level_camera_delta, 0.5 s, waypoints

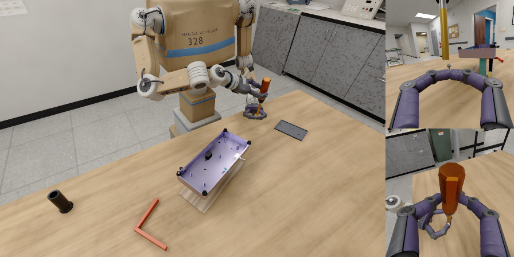R 285 426 692, 89 40 22, 17 16 -97, 22, tips 0 -19 145, 0 19 146. L 295 594 712, -19 -18 -96, -98 5 19, 0, tips 0 6 130, 0 -5 131. Base. Camera 717, -1 68 74, 100 2 0

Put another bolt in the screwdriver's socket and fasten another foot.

R500499500500500500485t500527487i500461478 L503498501500500500501t500498498i500504498 B500500500
